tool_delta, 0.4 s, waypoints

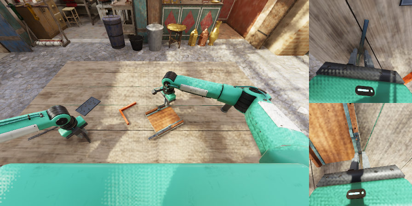R 83 593 460, 0 100 0, -49 0 87, 11. L -420 616 245, -1 100 0, 65 1 76, 22. Base. Head 0 52. Camera 637, 0 79 61, 100 0 0

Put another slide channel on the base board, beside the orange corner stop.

R499499504500500500489 L500501508 B500500500 E500500
